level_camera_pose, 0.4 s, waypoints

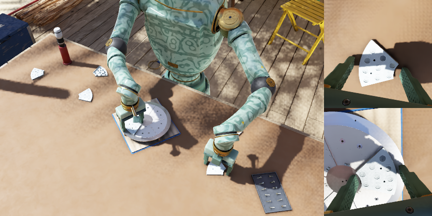R -124 933 738, -2 100 2, -84 0 -55, 73. L 210 960 555, 0 100 0, 86 0 -52, 82. Base. Camera 976, 0 75 66, 100 0 0
R469733435498600502416500445073 L553740389500600500586500448082 B500500500

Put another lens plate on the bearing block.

L552741389500600500586500448082
